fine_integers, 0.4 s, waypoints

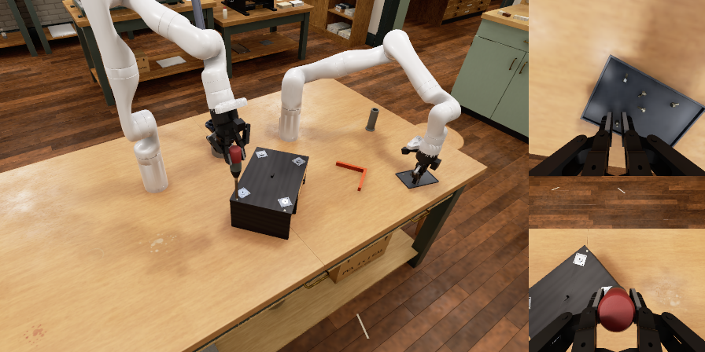R 422 -158 327, 40 1 -92, 1 -100 -1, 36. L 607 579 28, 0 0 -100, -21 98 0, 11. Camera 1112 -519 932, -62 42 -66, 54 84 2
42160,-15834,32703,-30649,-51,-6402,3584,60677,57932,2828,-3244,31217,-20,1148

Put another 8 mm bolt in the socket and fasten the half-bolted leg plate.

42159,-15836,32303,-30783,-128,-6251,2588,60679,57929,2828,-3366,31309,-74,0
